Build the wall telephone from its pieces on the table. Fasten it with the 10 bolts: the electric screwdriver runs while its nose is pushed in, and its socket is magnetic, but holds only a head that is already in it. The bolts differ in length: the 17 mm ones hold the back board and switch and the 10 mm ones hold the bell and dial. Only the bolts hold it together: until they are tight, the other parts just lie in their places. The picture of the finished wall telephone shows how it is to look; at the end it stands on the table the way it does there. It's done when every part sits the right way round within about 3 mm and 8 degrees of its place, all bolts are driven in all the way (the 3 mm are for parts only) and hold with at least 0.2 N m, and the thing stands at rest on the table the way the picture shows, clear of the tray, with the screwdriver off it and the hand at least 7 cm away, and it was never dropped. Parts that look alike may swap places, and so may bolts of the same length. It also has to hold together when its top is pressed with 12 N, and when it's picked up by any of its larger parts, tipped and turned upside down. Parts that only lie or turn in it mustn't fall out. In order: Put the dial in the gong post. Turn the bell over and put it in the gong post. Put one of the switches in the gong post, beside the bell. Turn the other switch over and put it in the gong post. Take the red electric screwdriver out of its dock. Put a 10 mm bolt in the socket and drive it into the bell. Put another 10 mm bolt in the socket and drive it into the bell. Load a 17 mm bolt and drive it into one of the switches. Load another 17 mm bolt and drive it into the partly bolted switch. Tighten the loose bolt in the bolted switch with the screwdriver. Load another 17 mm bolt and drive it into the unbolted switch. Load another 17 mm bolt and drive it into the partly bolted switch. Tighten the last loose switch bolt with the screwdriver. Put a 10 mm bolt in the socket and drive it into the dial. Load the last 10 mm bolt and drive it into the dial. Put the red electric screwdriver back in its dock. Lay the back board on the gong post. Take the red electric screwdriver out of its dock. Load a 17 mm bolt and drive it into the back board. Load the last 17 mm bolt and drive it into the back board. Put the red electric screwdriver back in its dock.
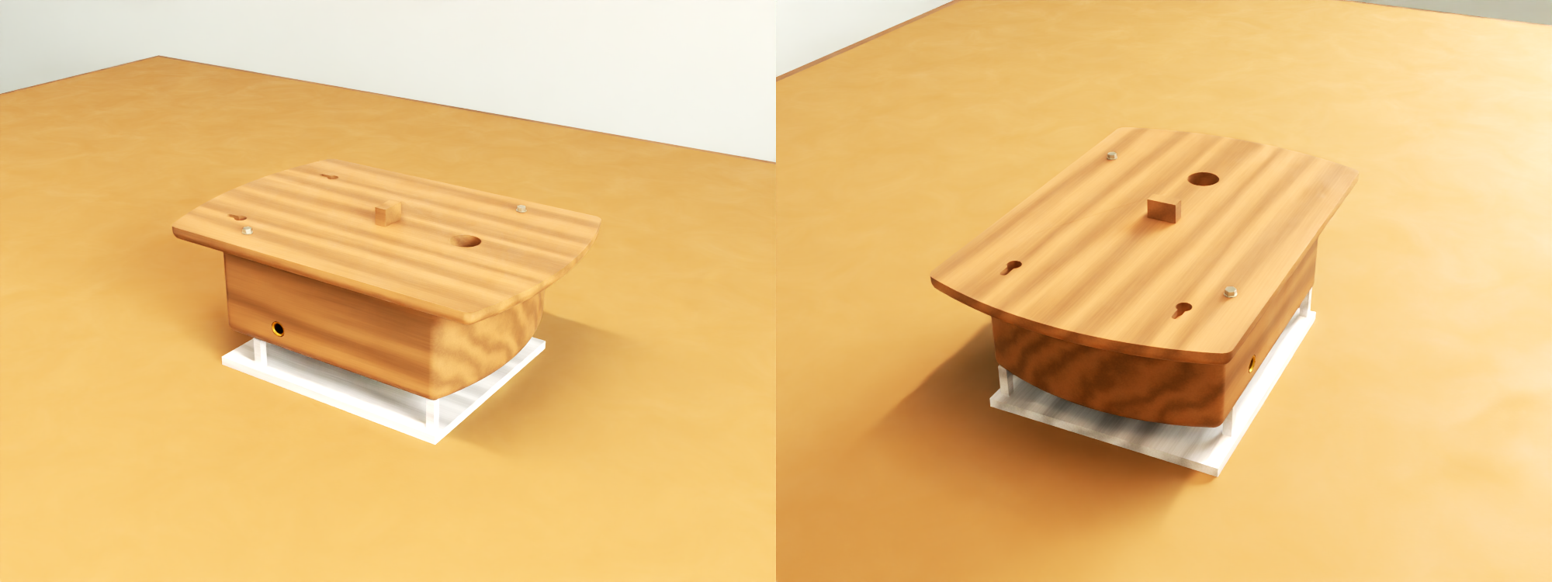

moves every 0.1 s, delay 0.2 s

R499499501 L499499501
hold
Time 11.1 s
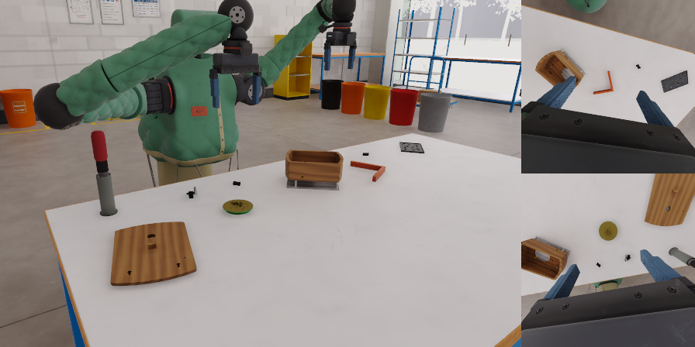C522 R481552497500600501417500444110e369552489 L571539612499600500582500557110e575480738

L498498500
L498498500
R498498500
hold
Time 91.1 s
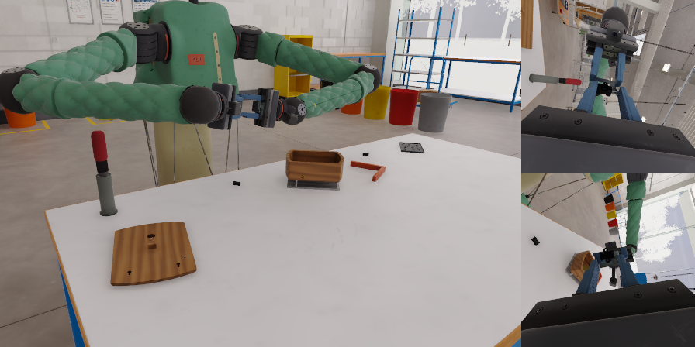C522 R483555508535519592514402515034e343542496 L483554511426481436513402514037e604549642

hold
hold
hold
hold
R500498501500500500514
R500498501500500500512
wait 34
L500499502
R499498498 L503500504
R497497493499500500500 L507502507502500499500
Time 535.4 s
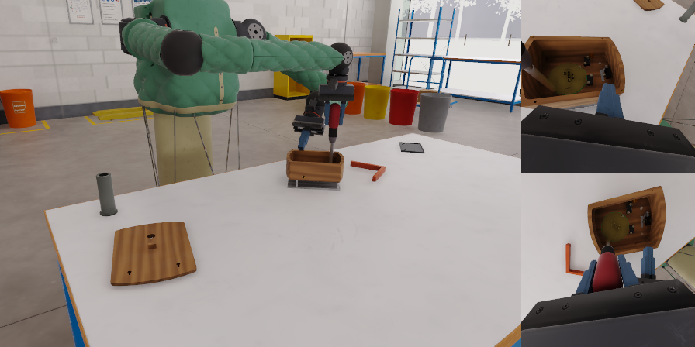C522 R559578561500600501400500510035e446519504 L533603571467563430410500543000e595578727

hold
R498502500
hold
hold
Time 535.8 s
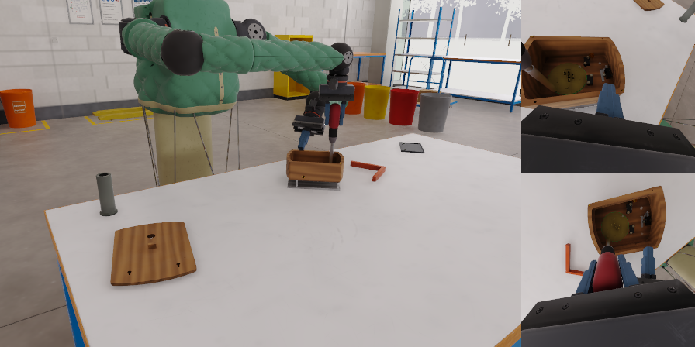C522 R559579561500600501400500510035e447519504 L533603571467563430410500543000e595578727

hold
hold
hold
hold
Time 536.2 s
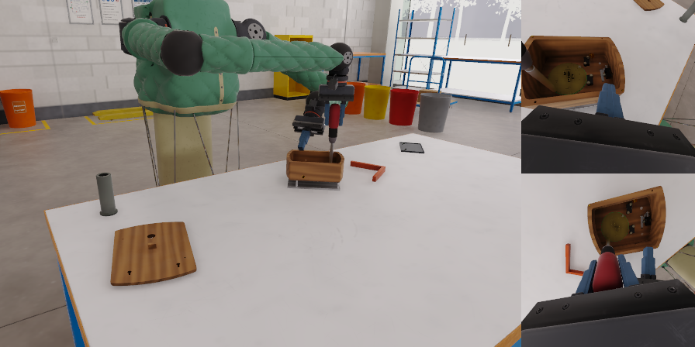C522 R559579561500600501400500510035e446519504 L533603571467563430410500543000e595578727

R499502501
hold
hold
hold
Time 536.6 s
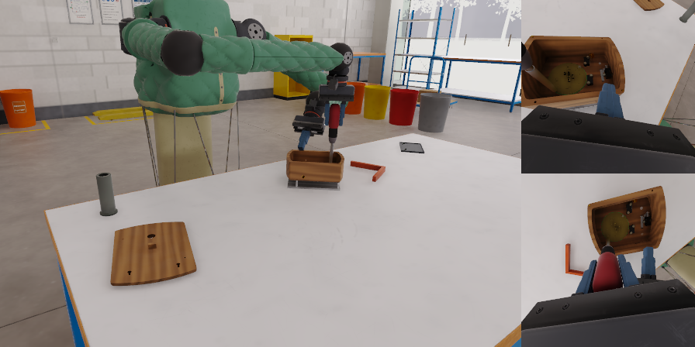C522 R559579561500600501400500510035e446519504 L533603571467563430410500543000e595578727

hold
R498502500
hold
hold
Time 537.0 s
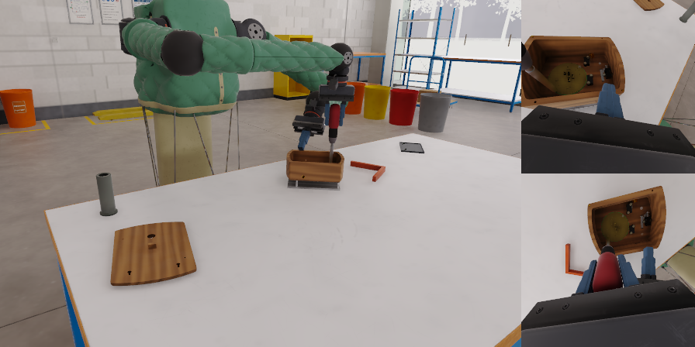C522 R559579561500600501400500509035e447519504 L533603571467563430410500543000e595578727

hold
hold
hold
hold
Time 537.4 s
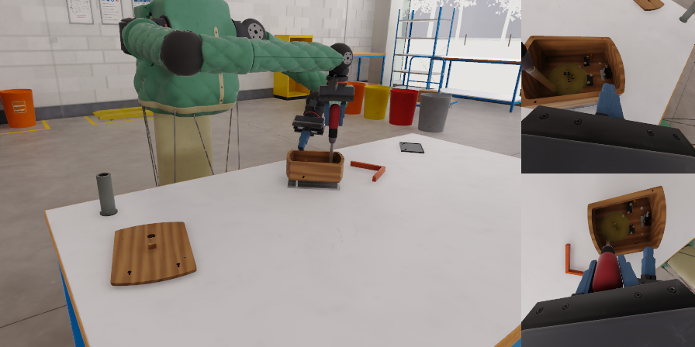C522 R559579561500600501400500509035e446519504 L533603571467563430410500543000e595578727

R498502500
hold
hold
hold
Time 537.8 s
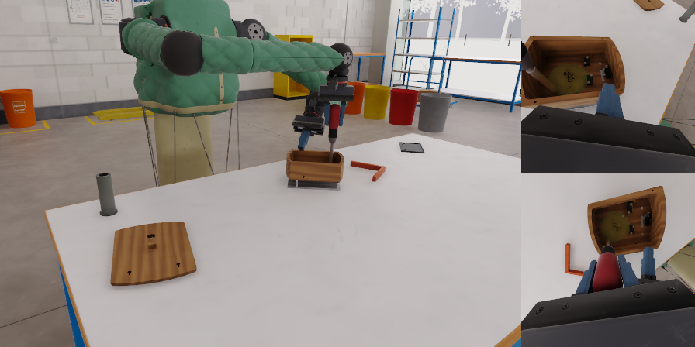C522 R559579561500600501400500509035e446519504 L533603571467563430410500543000e595578727

hold
hold
hold
hold
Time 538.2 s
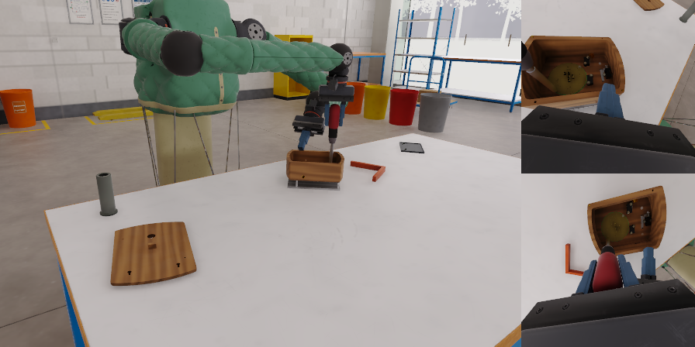C522 R559579561500600501400500510035e446519504 L533603571467563430410500543000e595578727

hold
hold
hold
hold
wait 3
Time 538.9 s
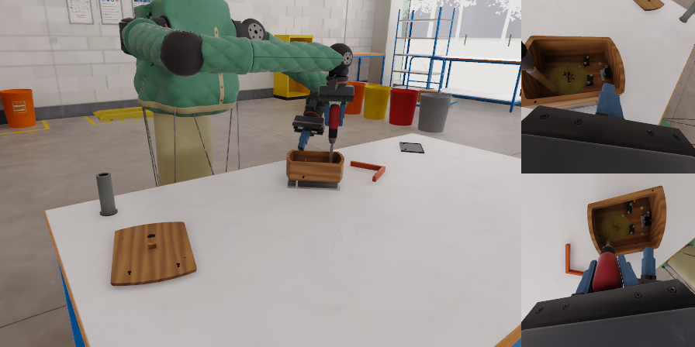C522 R559579561500600501400500510035e446519504 L533603571467563430410500543000e595578727

hold
hold
hold
hold
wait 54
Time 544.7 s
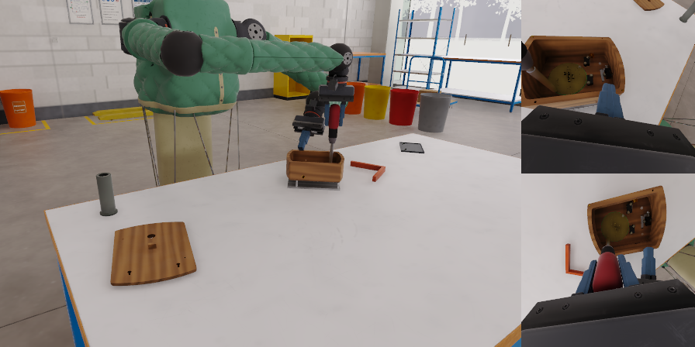C522 R559579561500600501400500510035e446519504 L533603571467563430410500543000e595578727

hold
hold
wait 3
R498498501
R498493501
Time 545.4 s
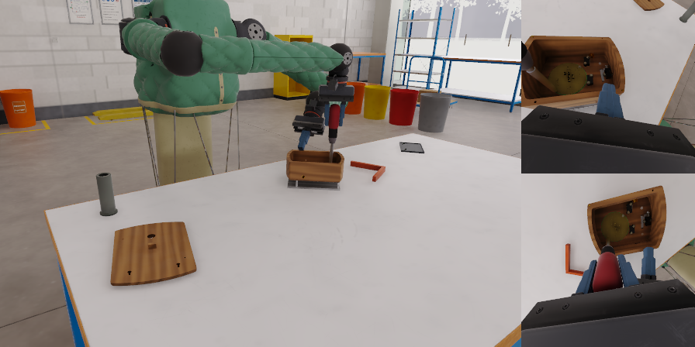C522 R559579561500600501400500510035e446519504 L533603571467563430410500543000e595578727

R498482500
R499469500
R497461500
R494459500
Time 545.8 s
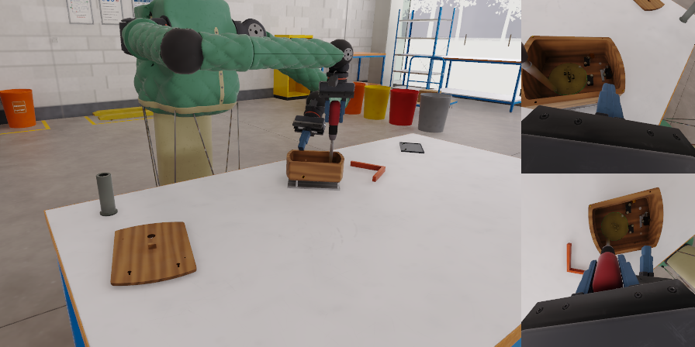C522 R559574561500600501400500510035e446518504 L533603571467563430410500543000e595578727

R487464496 L499498501
R477472491 L501495502501499500519
R466482486 L508491505503497500500
R457488483 L516490510506494501500
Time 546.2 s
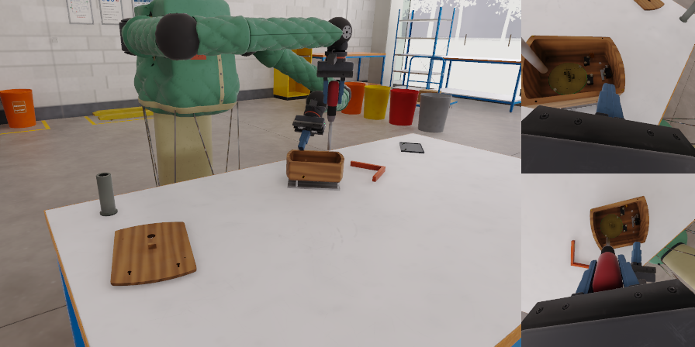C522 R555559559500600501400500510035e444509503 L534603571467563430410500543000e595577727

R451494481 L527494518509490502500
R449496481e454500485 L538499524512487503500e509469520
R449497481 L544503527514484503500
R449496481 L546506528514483503500
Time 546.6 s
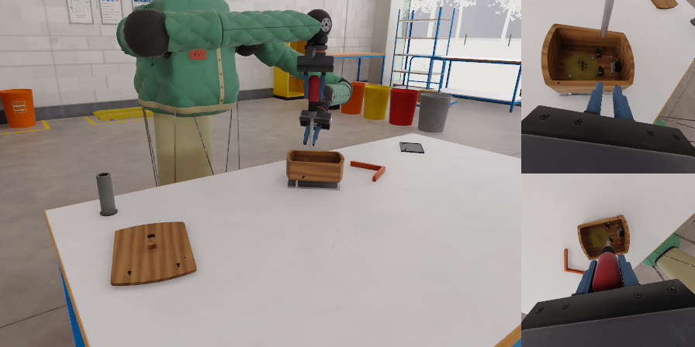C522 R536555551501600501400501510035e427507495 L543600577473569433405494532019e597571731

R448497480 L547508529514482503500
R449497480 L547506528514481503500
R449497479 L547507529514480503500
R449496480e448500497 L546506529513479503500
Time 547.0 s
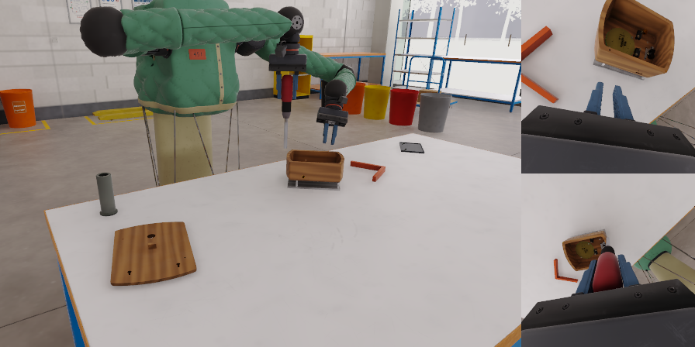C522 R515554542501600501400501510035e404507490 L564603589485581443401484504019e600555742

R448495481 L547505529512478503500
R448495481 L547505530512478503500
R448497481 L546507530512478504500
R450496480 L547505529511477504500
